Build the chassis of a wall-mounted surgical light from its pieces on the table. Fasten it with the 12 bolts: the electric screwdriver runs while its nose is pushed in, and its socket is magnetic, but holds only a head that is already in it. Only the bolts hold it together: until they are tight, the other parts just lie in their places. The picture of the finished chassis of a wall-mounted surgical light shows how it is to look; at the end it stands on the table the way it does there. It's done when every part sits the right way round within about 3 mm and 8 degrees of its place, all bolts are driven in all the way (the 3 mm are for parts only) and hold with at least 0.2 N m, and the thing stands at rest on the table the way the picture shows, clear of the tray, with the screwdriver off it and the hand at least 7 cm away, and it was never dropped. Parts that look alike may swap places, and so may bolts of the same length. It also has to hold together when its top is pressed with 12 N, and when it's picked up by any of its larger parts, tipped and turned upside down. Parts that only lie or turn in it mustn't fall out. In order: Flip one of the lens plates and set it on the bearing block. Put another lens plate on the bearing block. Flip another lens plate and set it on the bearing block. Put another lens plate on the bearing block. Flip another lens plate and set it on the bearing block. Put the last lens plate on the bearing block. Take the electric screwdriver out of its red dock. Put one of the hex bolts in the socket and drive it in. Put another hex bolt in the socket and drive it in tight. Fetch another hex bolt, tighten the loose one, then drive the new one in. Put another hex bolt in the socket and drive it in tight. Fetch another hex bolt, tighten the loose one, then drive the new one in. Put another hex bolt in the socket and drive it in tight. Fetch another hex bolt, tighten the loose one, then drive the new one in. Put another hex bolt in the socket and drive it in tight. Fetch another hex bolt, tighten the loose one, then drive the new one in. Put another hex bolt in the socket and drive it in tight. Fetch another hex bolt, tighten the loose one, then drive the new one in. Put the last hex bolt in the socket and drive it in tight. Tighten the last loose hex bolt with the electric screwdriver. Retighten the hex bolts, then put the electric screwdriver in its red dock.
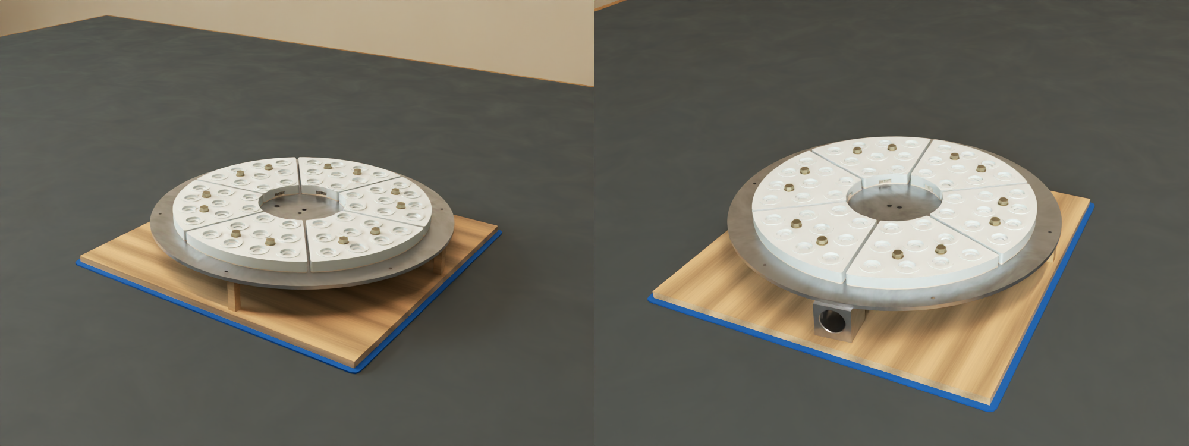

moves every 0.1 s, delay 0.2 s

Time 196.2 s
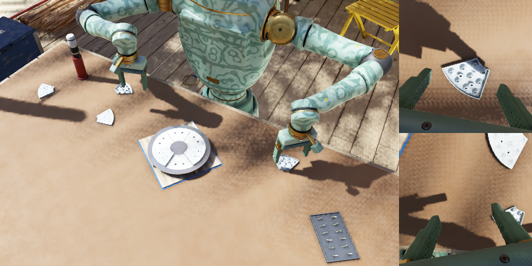C549 R439716499501600500402501522074e394677554 L576735427499600501403500477096e636666466

L500515501
L500510500
L500506500
hold
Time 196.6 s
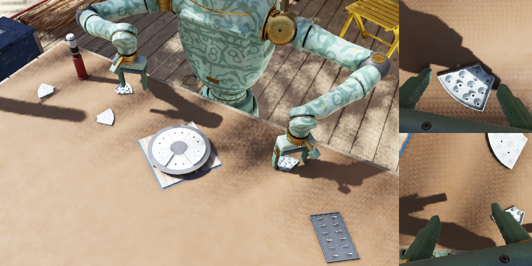C549 R439716499501600500402501522074e394677554 L576743427499600501402500478096e635669465

hold
hold
L500499500500500500476
hold
hold
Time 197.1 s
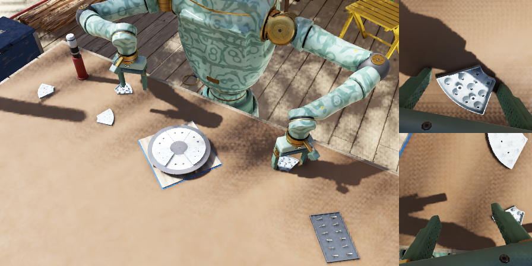C549 R439716499501600500402501522074e394677554 L576744427499600501402499478096e635670465

hold
hold
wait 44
R501499501500500500508
R501495500499499498500 L500495501
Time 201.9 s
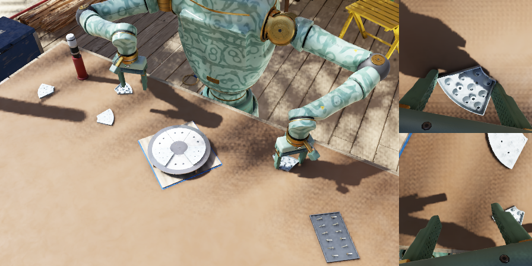C549 R439716499501600500402501522074e394677554 L576744427499600501402500478077e635670465

R501489499497498496500 L500489501
R502481499495497493500 L500480501
R503473498494495491500 L498473501500500501500
R504466496492493489500 L493468502502499503500
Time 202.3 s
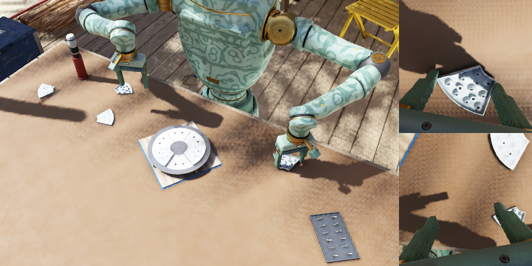C549 R440713498505600498402505520082e394676555 L576741427499600501402500478077e635669465

R505462495491493487500e497498510 L485468503504499505500
R505460495490493486500 L474471506506499508500
R505460495490492486500 L464474509508498512500
R505460494490492487500 L457477511510497515500
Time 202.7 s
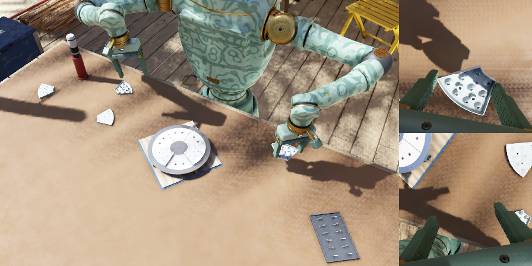C549 R441699497522597487403523509082e393674560 L572728428494600504403495477077e636666466

R505459493489493487500 L454479511511497516500
R506459492489494487500 L453479511511497516500
R506460492489494487500e501502496 L453478512511497516500
R507460491488494487500 L453478512511497517500
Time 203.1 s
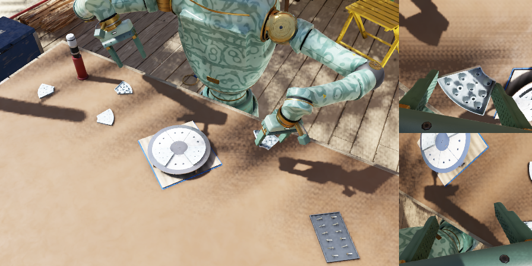C549 R443682494541588475409541494082e392673562 L554719433474595517406479471077e631674461

R507461489488494488500 L453479511511497517500
R508463486488494488500 L453478511511496517500
R509465483487495488500 L453477510511497516500
R511469478487495488500 L453476510511497516500
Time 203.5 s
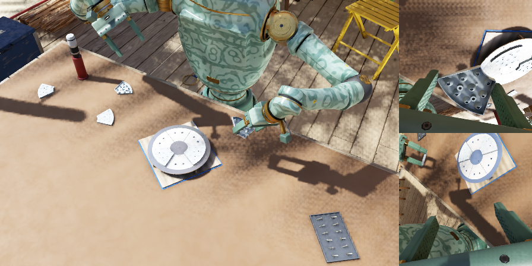C549 R446665490558574466418553478082e393673560 L534710438452582530414464463077e623683455

R512473474487495489500e511514472 L454476511511497516500
R514480470486496489500 L454475511511497516500
R515488468486497488500 L454475510512498516500
R514499468486497488500 L454476510512498516500
